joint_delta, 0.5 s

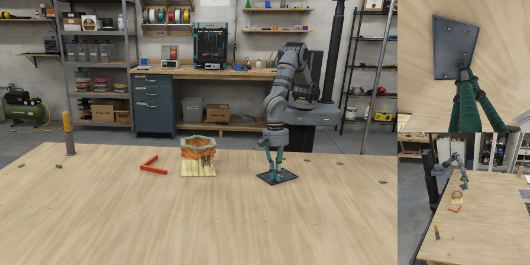R joints 9 24 40 109 12 31 126, 565 -196 21, 16 8 -98, 6 99 9, 12. Torso joints 681. Base. Camera 1674 -421 595, -94 -8 -33, -9 100 0

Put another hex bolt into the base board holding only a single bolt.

R500501506500506494496500 B500500500
